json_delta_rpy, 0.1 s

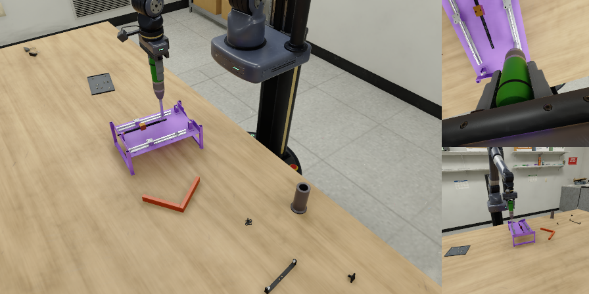R 483 62 249, -1 0 -100, -8 -100 0, 37. Base. Camera 936 974 842, -46 -58 -67, -79 61 1

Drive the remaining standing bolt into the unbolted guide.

{"arm": {"grip": 0.24}}
